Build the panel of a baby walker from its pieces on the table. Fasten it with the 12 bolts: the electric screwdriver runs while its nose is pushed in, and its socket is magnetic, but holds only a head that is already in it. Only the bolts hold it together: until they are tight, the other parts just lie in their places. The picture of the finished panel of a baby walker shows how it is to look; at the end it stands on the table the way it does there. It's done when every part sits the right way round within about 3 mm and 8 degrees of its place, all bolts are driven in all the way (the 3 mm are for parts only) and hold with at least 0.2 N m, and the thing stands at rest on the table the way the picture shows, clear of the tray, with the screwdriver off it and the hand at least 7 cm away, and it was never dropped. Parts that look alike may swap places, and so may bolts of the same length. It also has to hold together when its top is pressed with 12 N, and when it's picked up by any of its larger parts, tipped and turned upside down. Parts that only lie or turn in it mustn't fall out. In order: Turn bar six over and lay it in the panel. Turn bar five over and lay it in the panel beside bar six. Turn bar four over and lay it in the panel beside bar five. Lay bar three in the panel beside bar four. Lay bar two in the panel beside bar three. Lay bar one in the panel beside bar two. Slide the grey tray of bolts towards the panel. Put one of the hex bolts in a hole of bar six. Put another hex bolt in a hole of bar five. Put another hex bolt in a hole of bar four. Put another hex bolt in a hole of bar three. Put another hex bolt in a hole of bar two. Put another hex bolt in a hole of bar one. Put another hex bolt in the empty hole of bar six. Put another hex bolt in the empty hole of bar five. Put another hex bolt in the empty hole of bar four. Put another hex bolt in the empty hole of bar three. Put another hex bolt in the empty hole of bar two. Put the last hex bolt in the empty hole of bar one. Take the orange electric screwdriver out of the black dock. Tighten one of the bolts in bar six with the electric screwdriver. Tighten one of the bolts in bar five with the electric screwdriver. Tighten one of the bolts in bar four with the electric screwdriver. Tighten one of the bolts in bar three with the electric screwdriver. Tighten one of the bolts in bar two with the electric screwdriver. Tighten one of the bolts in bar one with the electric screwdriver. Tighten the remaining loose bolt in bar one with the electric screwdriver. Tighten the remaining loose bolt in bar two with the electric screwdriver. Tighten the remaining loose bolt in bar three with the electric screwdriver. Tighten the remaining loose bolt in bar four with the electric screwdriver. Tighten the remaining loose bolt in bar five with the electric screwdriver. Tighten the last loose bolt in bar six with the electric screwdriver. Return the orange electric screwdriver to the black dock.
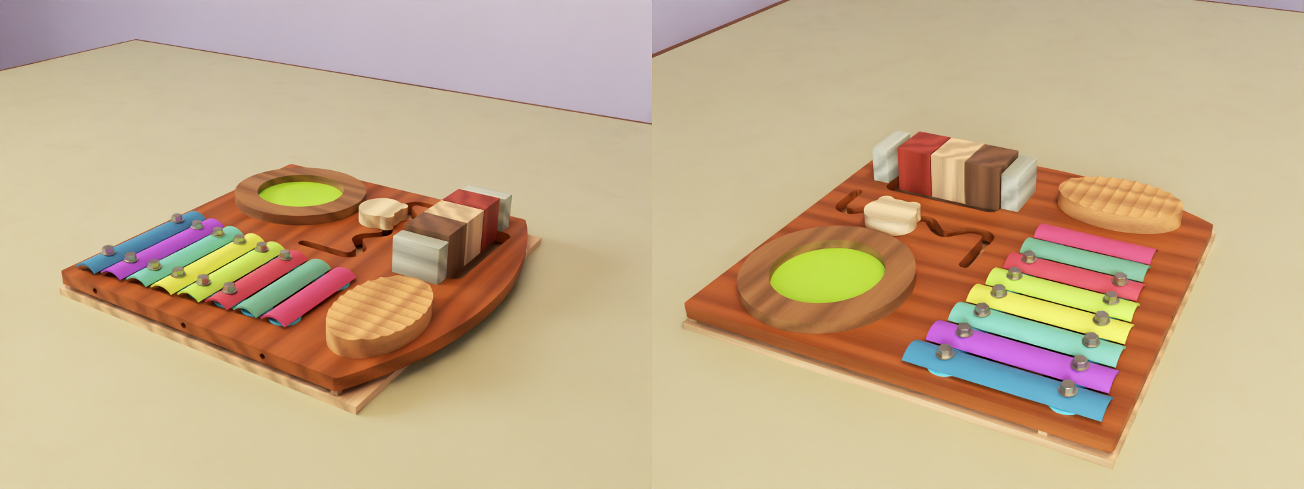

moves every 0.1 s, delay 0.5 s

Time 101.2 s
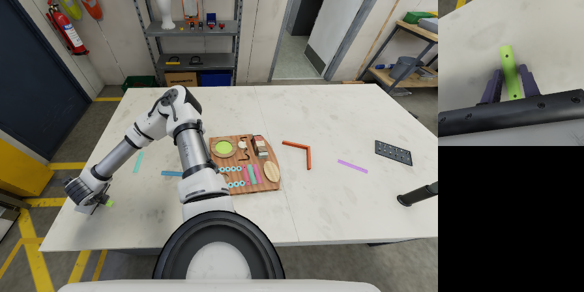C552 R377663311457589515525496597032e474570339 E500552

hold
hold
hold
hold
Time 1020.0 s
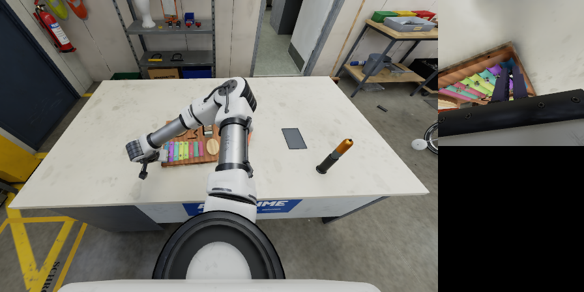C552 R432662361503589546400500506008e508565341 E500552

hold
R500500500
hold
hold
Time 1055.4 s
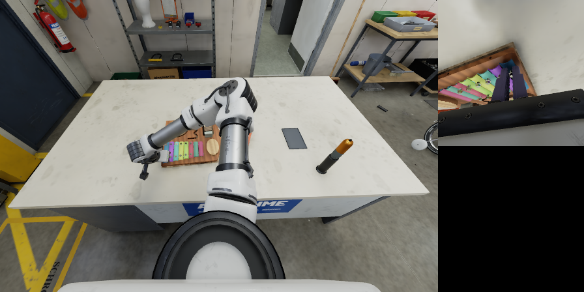C552 R432663361503589546400500506008e508565341 E500552

hold
hold
hold
hold
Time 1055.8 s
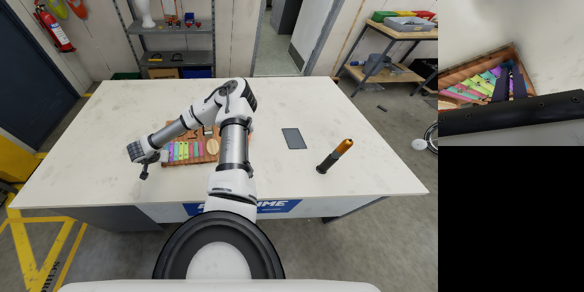C552 R432663361503589546400500506008e508565341 E500552

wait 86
R500501500
R501500500500500500514
R501500500500500500506
hold
hold
hold
R500495500
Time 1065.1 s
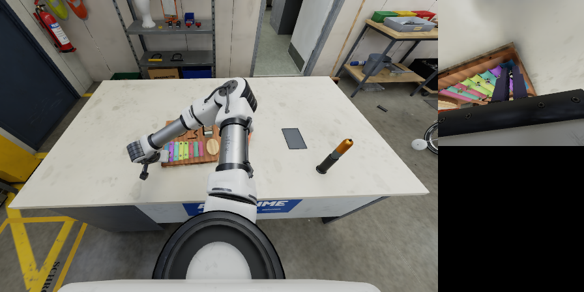C552 R432663361503589546400500506008e508565341 E500552

R500488500
R504480500500502501500
R508475500500504501500
R518478500501510502500
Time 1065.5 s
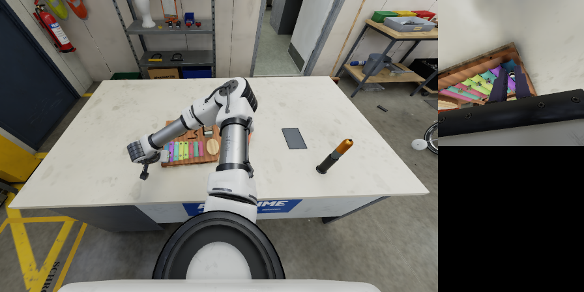C552 R433663361503589546400500506014e508565341 E500552

R527486499501515503500
R532491498501518504500
R532492498502519505500
R533491499502519504500
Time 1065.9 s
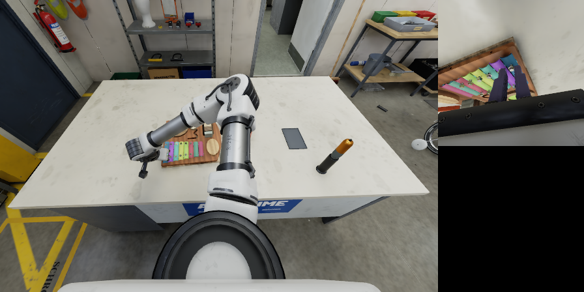C552 R434655361503589546400499509014e511560339 E500552

R533491500502519504500
R533492500502519504500
R533493500501519504500
R533493499501518504500
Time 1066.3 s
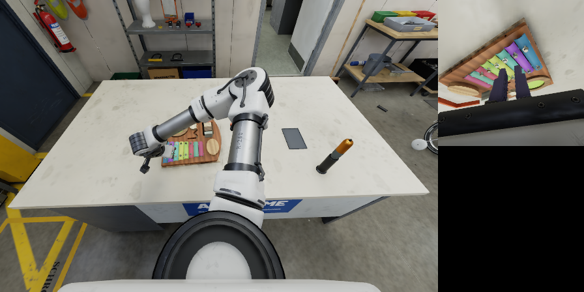C552 R446650360509588547406493532014e521557337 E500552

R532493498502518504500
R532492498502519504500
R532490498502519504537
R532490498502519504500
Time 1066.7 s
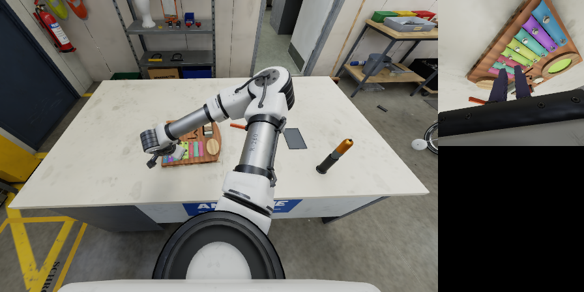C552 R458647360516588546416487553014e531555332 E500552

R531491497502518504500
R531491497502518504500e525499482
R532492497502519504500
R532492498502519504500
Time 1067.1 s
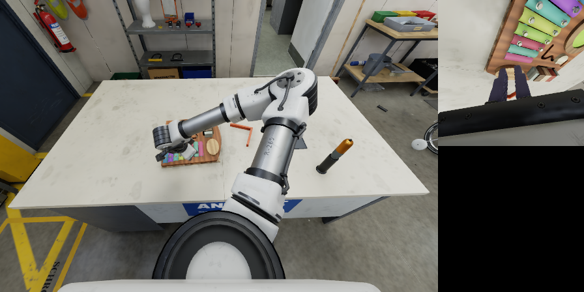C552 R474643359523588542437480575014e541552327 E500552

R532492499502519504500
R532491500502519504500
R532490500502519504500
R532490500502518504500
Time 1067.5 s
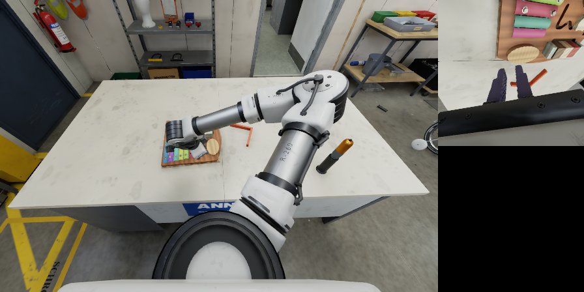C552 R485639358527588539458475587032e552551319 E500552

R533491500502518504500
R533492499502519504500
R533492499503519504500
R532492499503518504500
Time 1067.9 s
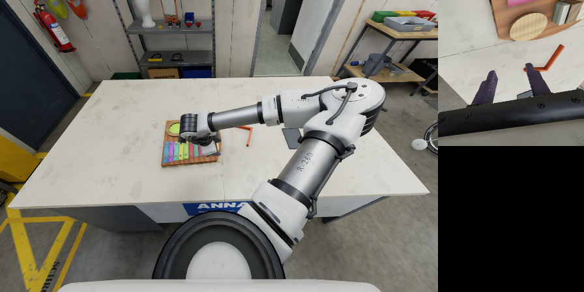C552 R500635357532589532488470595051e560549310 E500552

R532491498502518504500
R532491498502519504500
R532492498502519504500
R531491499502518504500
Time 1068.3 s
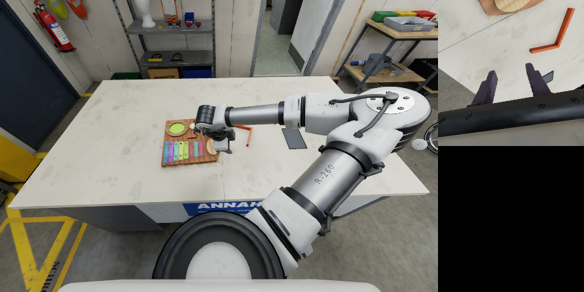C552 R512632357534590527513467594051e568548300 E500552

R531491499502518504500
R531492498502519504500
R532493498503519504500
R532492498503519504500
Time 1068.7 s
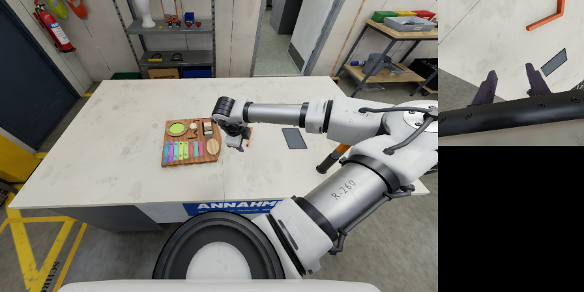C552 R526629356535591521539465585051e573547290 E500552

R532491497502518504500
R532491496502518504500
R532491496502519503500
R532491497502519503500
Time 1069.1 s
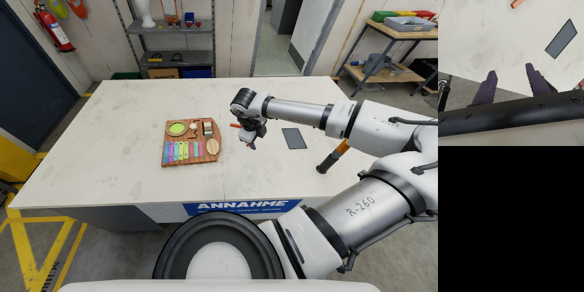C552 R539625355534593514562466570051e577547280 E500552

R532491498502518504500
R533492499502518504500e505505487
R532492499502519504500
R531492499503519504500
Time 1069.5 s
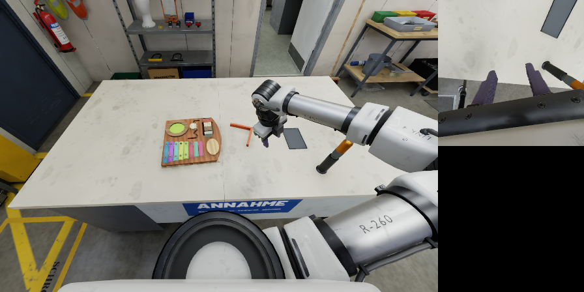C552 R554621353532595508583469547051e579547272 E500552

R531491499503519504500
R532491498502518504500
R533491498502518504500
R534491498502518504500
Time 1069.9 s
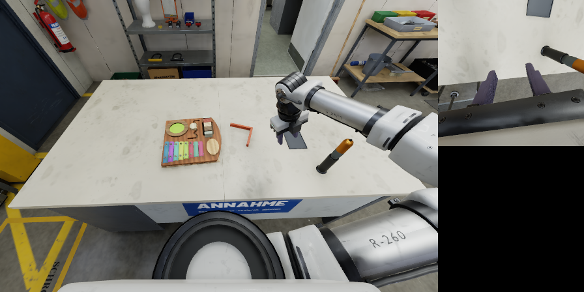C552 R566618353528596503593472525051e581548267 E500552

R534491499502519504500
R533491499502519504500
R531491499502518504500
R531491499502518504500
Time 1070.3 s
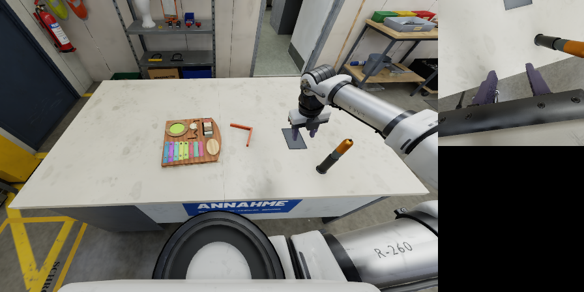C552 R579614352522598500598478498051e582549263 E500552

R531491499502518504500
R531493498502519504500
R530493498502519504500
R531492499502519504500
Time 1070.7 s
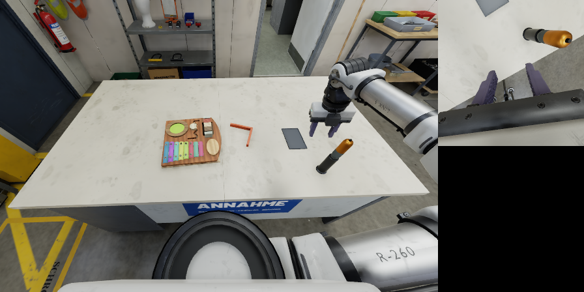C552 R593610351515599497594484471051e582550263 E500552

R531491500502518504500
R527496500502516504500
R522503500502513503500
R514510500501508502500
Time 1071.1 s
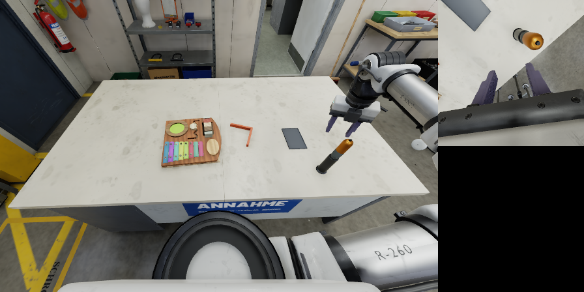C552 R606607351508600497584491446051e583551264 E500552

R506513500501504500500
R502510500
hold
hold
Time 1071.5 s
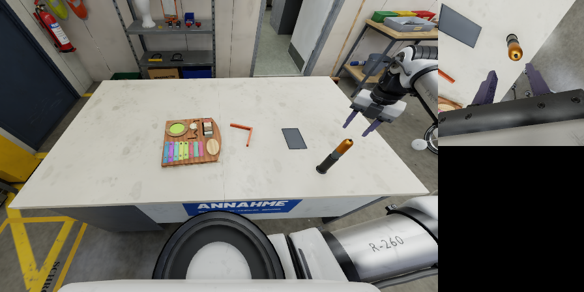C552 R618605351501600499568498427051e582553268 E500552

hold
hold
hold
hold
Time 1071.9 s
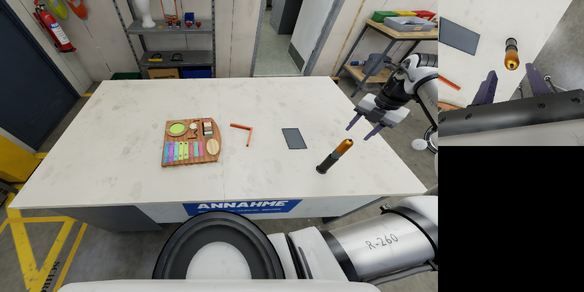C552 R620609351501600500564499423051e583555268 E500552

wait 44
R500501500
R499507499
R497515498
R495525498499500500500
R495532498
R496536499
R499536500
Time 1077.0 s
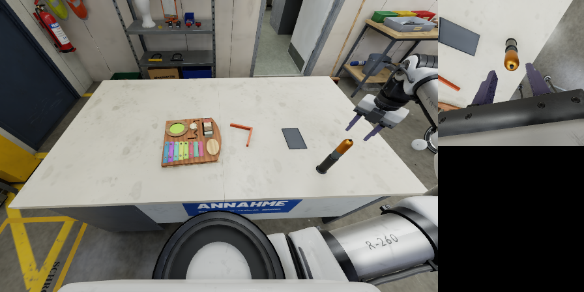C552 R620610351501600500564499423051e583556268 E500552

R500529501
R501521500
R501512500
R501507500
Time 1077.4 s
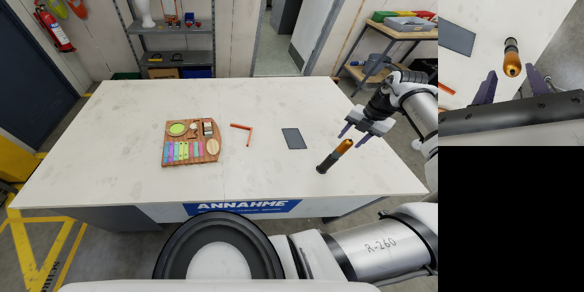C552 R618622350501600499564499423051e585561266 E500552

hold
hold
R501500499500500500460
R501500499500500500460
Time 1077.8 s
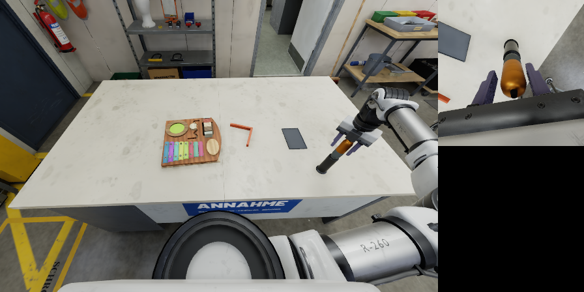C552 R618632350501600499564499423051e585566267 E500552

R500500500500500500460
hold
R500500500500500500460
hold
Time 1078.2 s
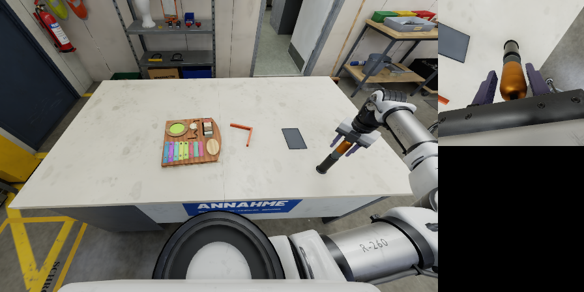C552 R619632350501600499564499424051e585566267 E500552

hold
hold
hold
hold
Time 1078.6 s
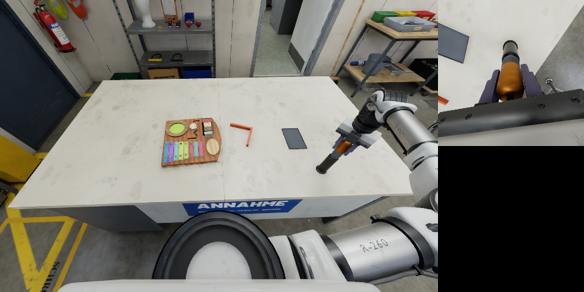C552 R619632350501600499564498423035e585566266 E500552

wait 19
R499499501
R499494501
R499486501
R500475500
R501464499
R500459499
R500459500
R500460500
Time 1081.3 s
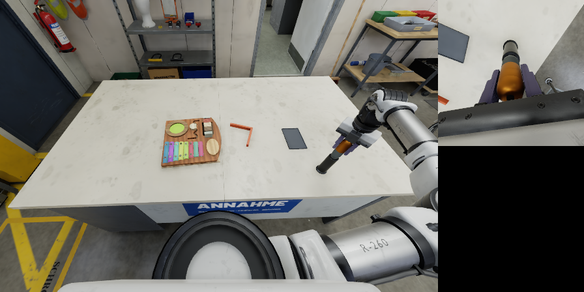C552 R619629350501600499564499424035e585565266 E500552

R500460501
R493465501500499500500
R483473502500498500500
R468485504500497500500
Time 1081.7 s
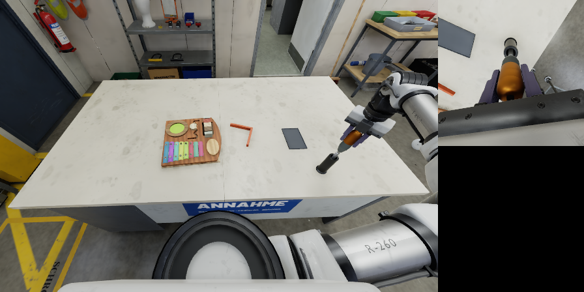C552 R619615350501600499564499423035e584557266 E500552

R454495506500496500500
R447503505500495501500
R444504504500495501500
R444504503500495501500
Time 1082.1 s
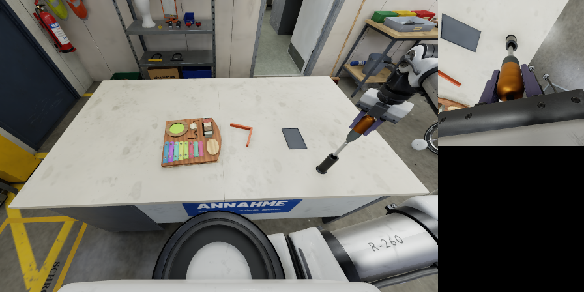C552 R616601350501600499565499424035e582551267 E500552

R444504502500495500500e500499498
R446505503500495500500
R447505504500494501500
R447506505500494501500
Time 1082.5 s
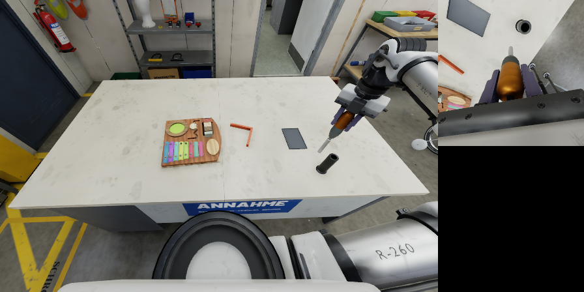C552 R595601352501600499570499429035e581548263 E500552

R446507505500495500500
R446506506500495500500
R446505506500495500500e496502521
R448504505500495501500e499513523
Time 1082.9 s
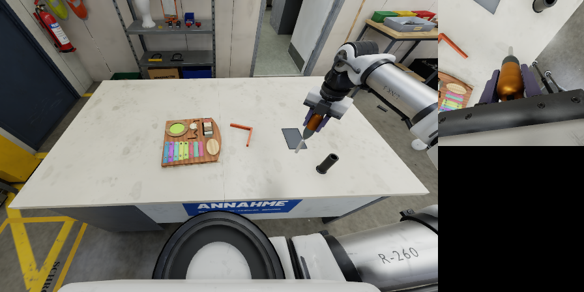C552 R572603354501600499575499434035e581547264 E500552

R449505503500495501500
R449503502500495500500
R447502503500495500500
R446501505500495500500e487499532
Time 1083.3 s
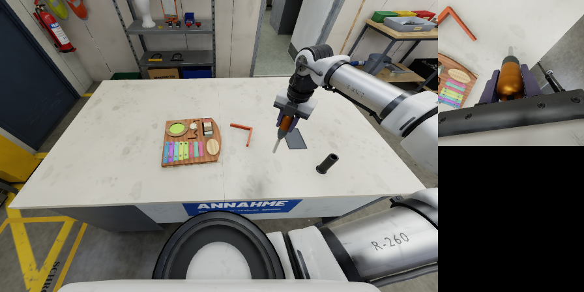C552 R550606356501600500580499440035e580546271 E500552

R445502507500495500500
R445503507500494500500
R445504506500494501500
R445504504500495501500
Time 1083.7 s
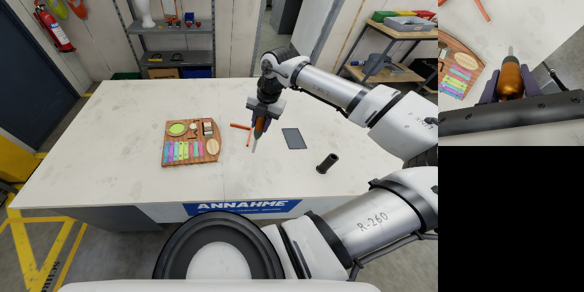C552 R528608358501600500584499446035e577548282 E500552

R445503503500495500500
R446503503500495500500
R447504503500495500500
R447504502501495501500
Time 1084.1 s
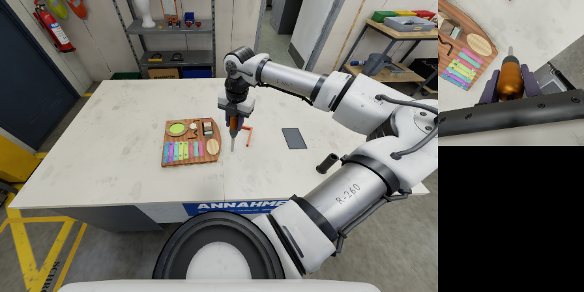C552 R505610360501600500588499453035e569547297 E500552

R445504502501495501500
R454509503500496500500
R466516504500497500500
R482519503
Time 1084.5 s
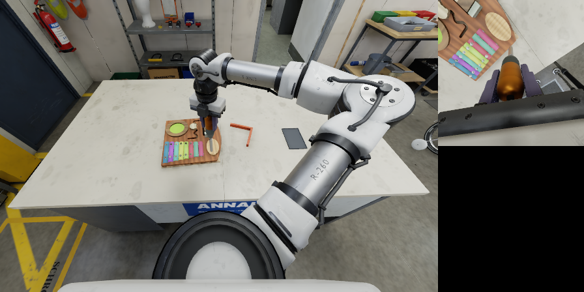C552 R482612362501600499591499460035e557546312 E500552

R493516501
R499510500
R500504499500499500500
Re501504501
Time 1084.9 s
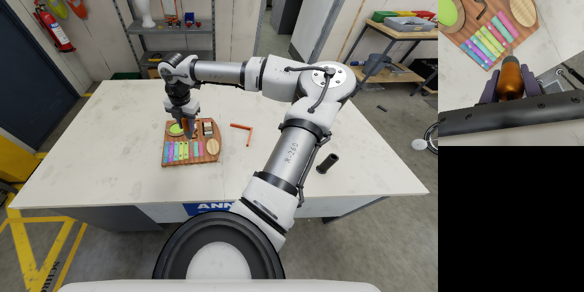C552 R463616363501600500594499465035e544548323 E500552

hold
hold
hold
hold
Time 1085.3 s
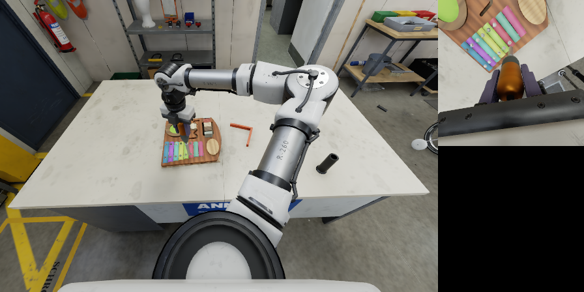C552 R461621364501600500594499466035e542550325 E500552

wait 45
R501499501
R502501505
R503503509
R502504509
R501504506
R501502503
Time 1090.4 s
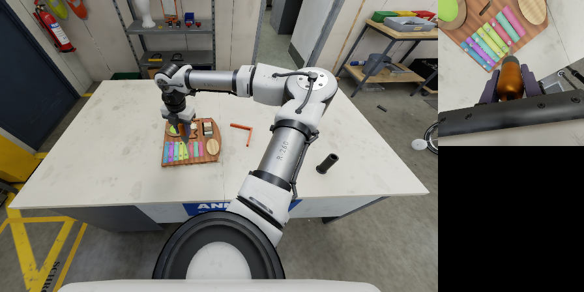C552 R462621364501600500594499466035e543551325 E500552

hold
hold
hold
hold
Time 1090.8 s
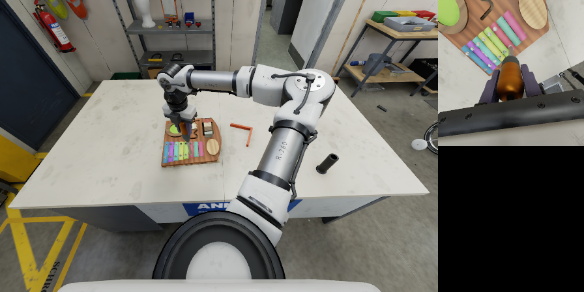C552 R462623367501600500594499466035e542553326 E500552

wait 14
R499500500
R498500500
R499501500
R500501499
hold
R500500500
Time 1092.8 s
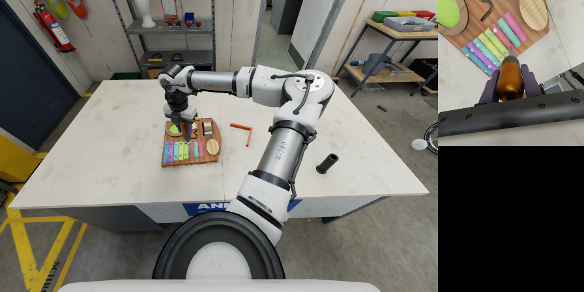C552 R462624367501600500594499466035e542553326 E500552

R500500500
hold
hold
R500501500
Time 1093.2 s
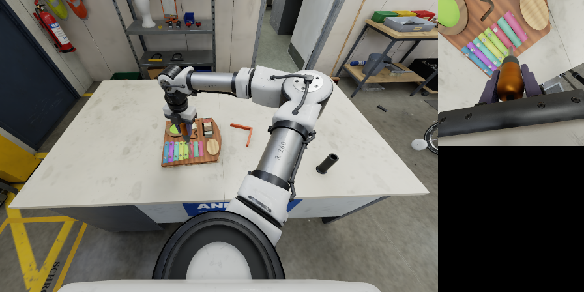C552 R462624367501600500594499466035e542553326 E500552

R500502500
R500503500
R500504500
R500504500
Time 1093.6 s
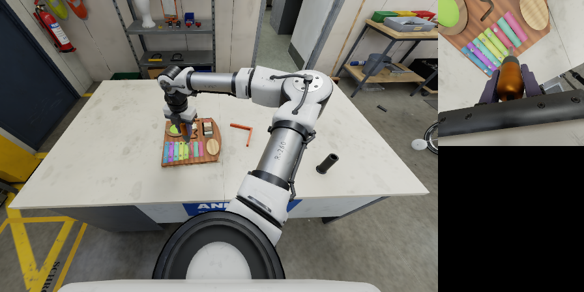C552 R462624367501600500594499466035e542553326 E500552

R500505500
R499505500
R499505500
R500504500
